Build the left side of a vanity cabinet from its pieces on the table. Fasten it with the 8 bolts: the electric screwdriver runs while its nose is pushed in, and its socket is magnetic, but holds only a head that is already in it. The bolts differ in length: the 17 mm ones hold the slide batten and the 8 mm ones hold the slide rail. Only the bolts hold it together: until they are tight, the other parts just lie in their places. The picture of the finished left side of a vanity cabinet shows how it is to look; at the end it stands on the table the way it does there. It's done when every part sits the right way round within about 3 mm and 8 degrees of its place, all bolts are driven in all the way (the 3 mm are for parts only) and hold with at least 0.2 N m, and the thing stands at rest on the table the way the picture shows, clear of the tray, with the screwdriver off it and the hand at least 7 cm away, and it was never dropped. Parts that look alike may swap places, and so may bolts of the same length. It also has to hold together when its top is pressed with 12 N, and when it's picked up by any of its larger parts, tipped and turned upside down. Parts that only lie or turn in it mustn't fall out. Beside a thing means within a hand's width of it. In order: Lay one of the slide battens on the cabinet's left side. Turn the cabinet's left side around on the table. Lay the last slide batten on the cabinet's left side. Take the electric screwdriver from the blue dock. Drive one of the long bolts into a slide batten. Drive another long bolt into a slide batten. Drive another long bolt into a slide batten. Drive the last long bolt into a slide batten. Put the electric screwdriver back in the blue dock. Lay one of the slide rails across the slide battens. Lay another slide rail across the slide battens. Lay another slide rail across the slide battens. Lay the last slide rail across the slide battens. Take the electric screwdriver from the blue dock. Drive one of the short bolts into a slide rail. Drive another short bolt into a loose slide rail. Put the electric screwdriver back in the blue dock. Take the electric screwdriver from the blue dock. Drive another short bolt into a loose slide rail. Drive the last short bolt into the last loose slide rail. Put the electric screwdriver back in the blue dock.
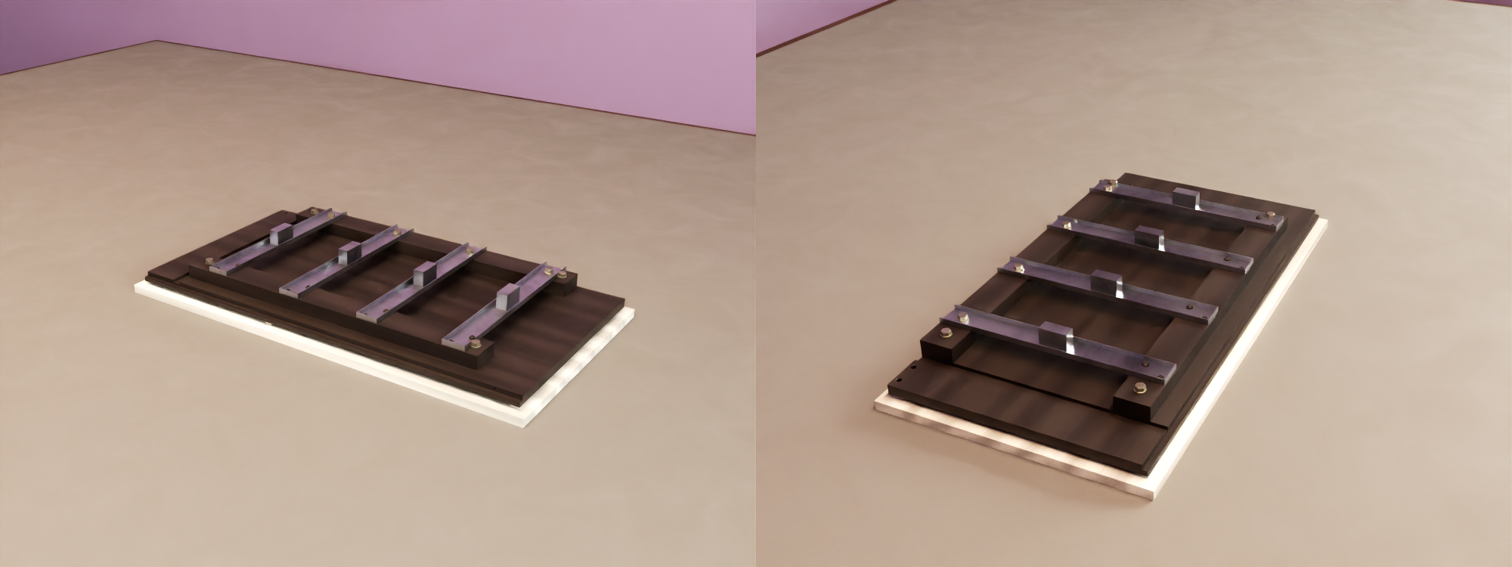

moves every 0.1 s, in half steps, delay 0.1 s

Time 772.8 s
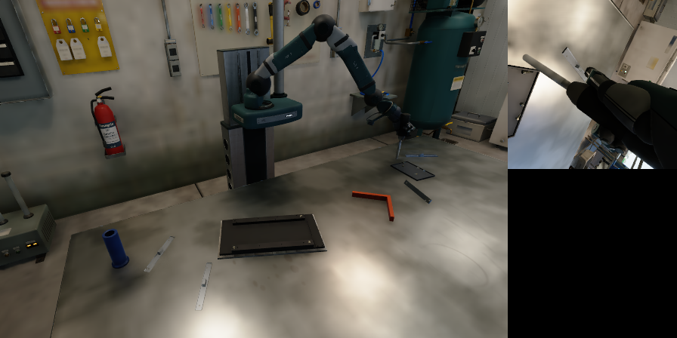C528 R667611528551548428565533568000t566596578i521532573m505534571e568505556

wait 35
R499498496504504502500
R498498480513512502500
R494500459524524502500
R488506440535538503500
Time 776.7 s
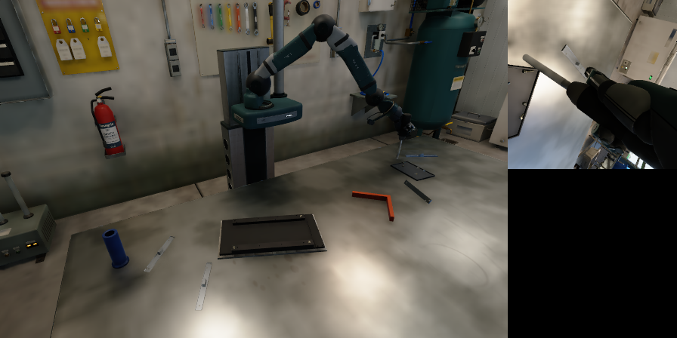C528 R666612523544554428571528565000t566596578i521532573m505534571e568506554

R481510430544546503500
R473514427548552502500
R467518432547554500500
R462522442545554499500
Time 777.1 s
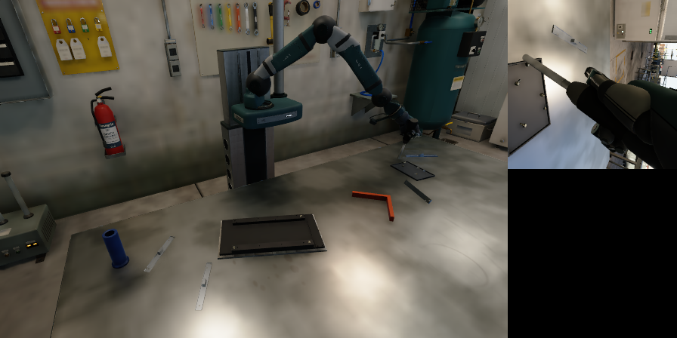C528 R659617508517579441592509538000t566596578i521532573m505534571e567507547

R458526452545554499500
R452530460544554497500
R447532470542554499500
R444538484544554497500
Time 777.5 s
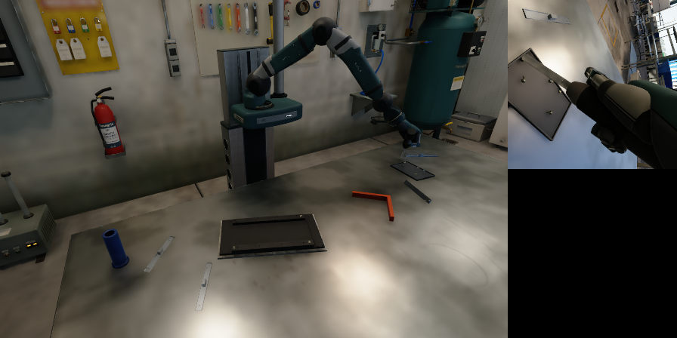C528 R648624501499594465600501501000t566596578i521532573m505534571e566508541

R442544497544556497500
R443548506543556496500
R447546517541556497500
R448544526541556497500
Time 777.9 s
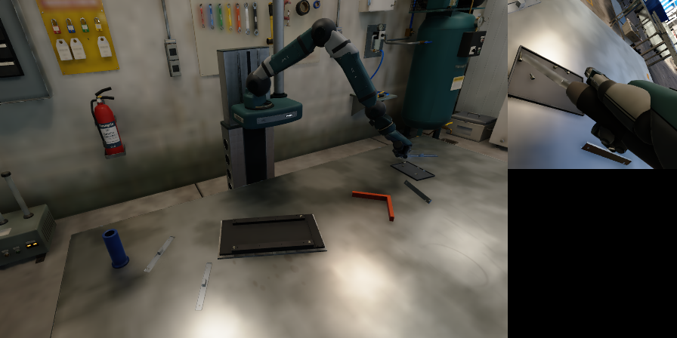C528 R636635505494600497592504461000t566596578i521532573m505534571e565509538

R451542535540556499500
R457538542538554500500
R466532545535550500500
R475524537527540500500
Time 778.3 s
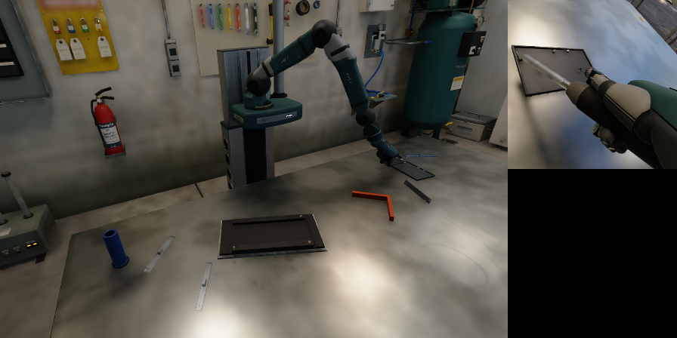C528 R629642513499597522574516435000t566596578i521532573m505534571e566510538

R484516526517526501500
R492508512508512500500
hold
hold
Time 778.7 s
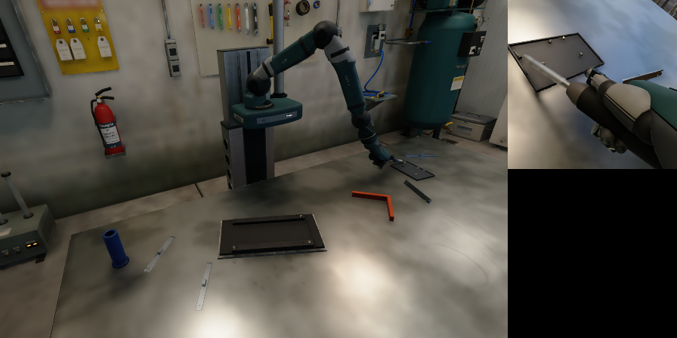C528 R627644517502595530566522428000t566596578i521532573m505534571e567511538

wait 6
R499498501
hold
hold
hold
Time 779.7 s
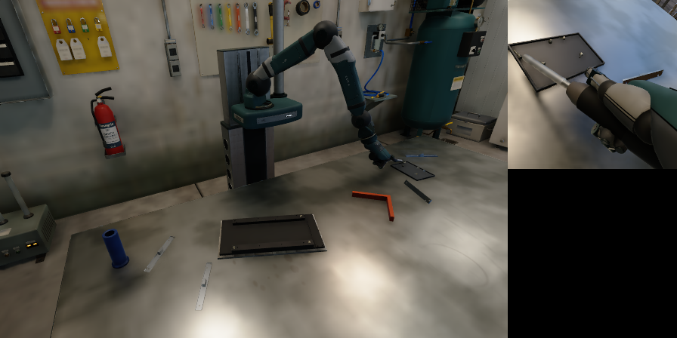C528 R627644517501595530566521428000t566596578i521532573m505534571e567511538

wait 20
R500500500
R500502497
R500506497501502499500
R500510500
R501510501
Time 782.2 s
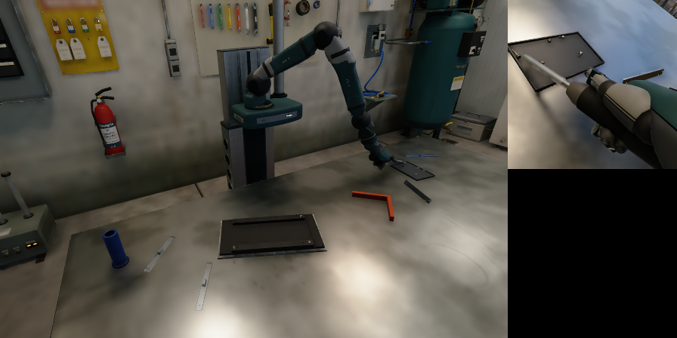C528 R627646517502595530565522427000t566596578i521532573m505534571e567512538

R501508501
R501504501
R500502500
R500502500
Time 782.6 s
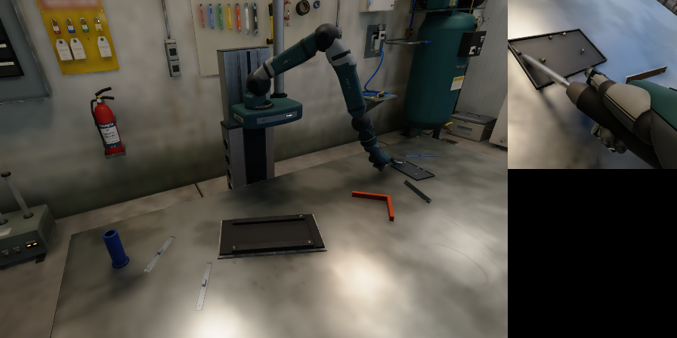C528 R628647517502595530565522427000t566596578i521532573m505534571e568513538

R500504500
hold
hold
hold
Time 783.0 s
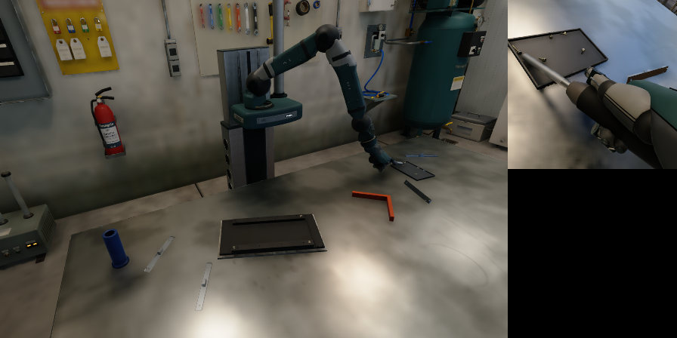C528 R628648518503595530565521427000t566596578i521532573m505534571e568514538

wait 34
R499500499
R501500501500498500500
R503500503
R506498503499498501500
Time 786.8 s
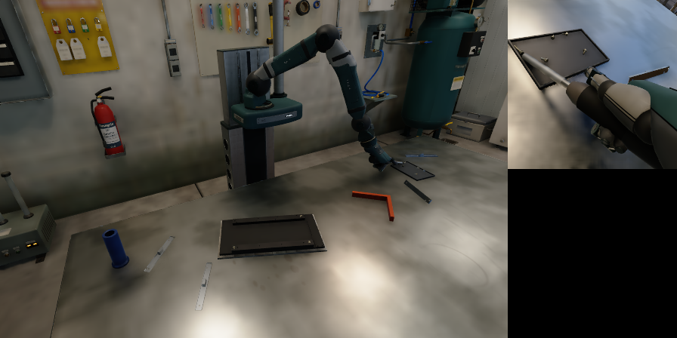C528 R628648518503595530566521427000t566596578i521532573m505534572e569514538

R506498500
R504500499499498501500
R503500497
R504498499
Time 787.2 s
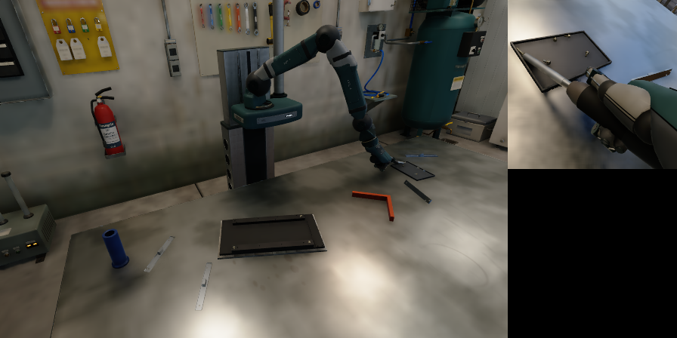C528 R630648518502595530566521428000t566596578i521532573m505534571e569515538

R506498500499498501500
R506500500
R506500500
R506498500500498500500
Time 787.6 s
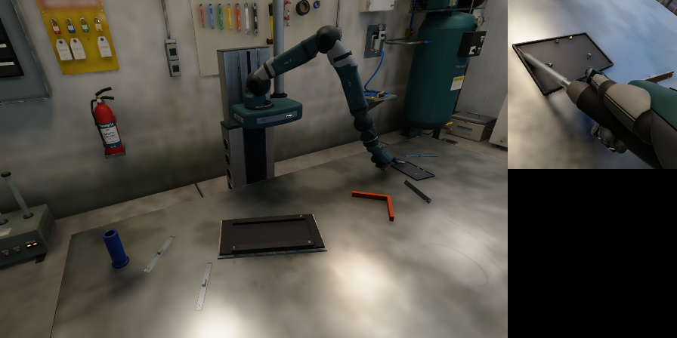C528 R631648519502595530567521428000t566596578i521532573m505534572e570515539

hold
R503500500
R506500500
R507500502499496501500
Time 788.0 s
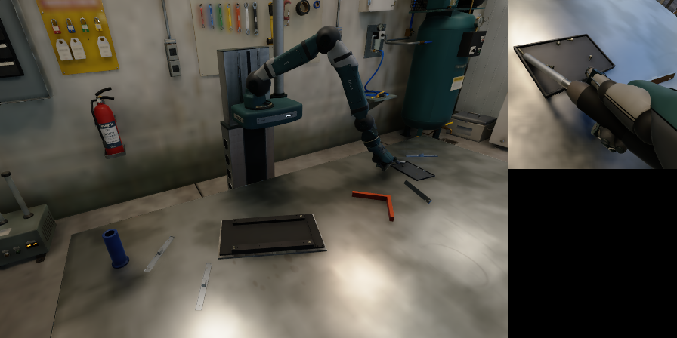C528 R632648519502595530567521429000t566596578i521532573m505534571e570516539

R507500499496494498500
R507502493492490494500
R508506488486486491500
R508508485482484487500
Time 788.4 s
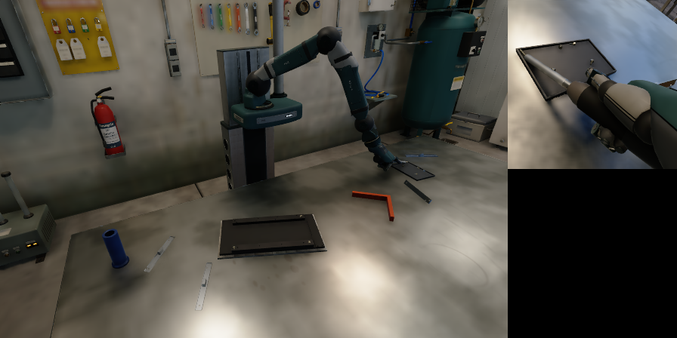C528 R634649517506597524572512432000t565596578i521532573m505534571e570516539

R508506485481484485500
R508506485478484485500
R509504483478484485500
R510504485476484486500
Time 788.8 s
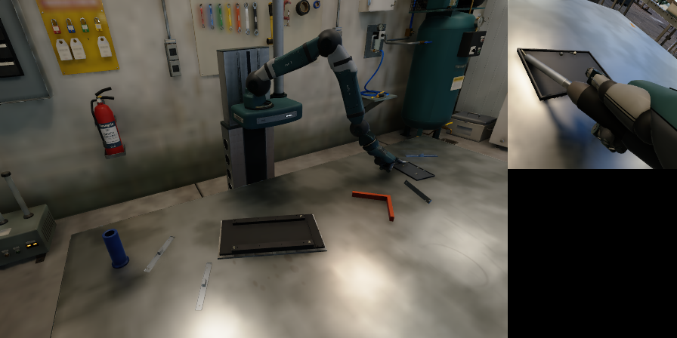C528 R636650514515598511579494439000t565596578i521532573m505534571e571519537

R512502486476484486500
R510500488476486486500
R508500488476486486500
R506500489476486486500
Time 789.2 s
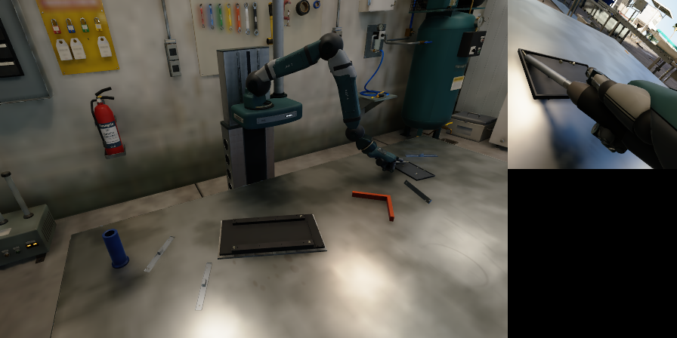C528 R638650511524597499583479448000t565596578i521532573m505534571e573522537

R506500489475488488500
R506498489474488486500
R506496492474488486500
R504496493475490488500
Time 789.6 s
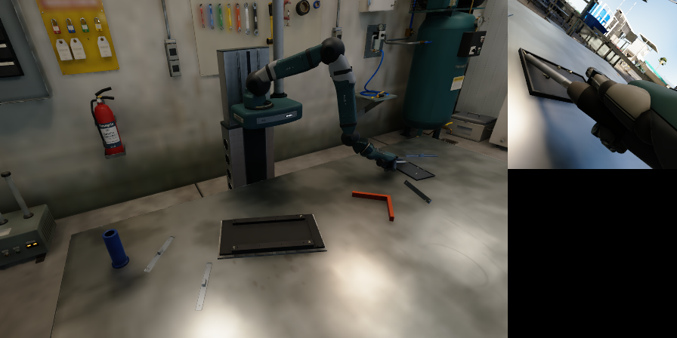C528 R640649509536592484583460460000t565596578i521532573m505534571e574526536

R503496494482492492500
R501498499489496497500
R500500500500500503500
R497504503511504509500
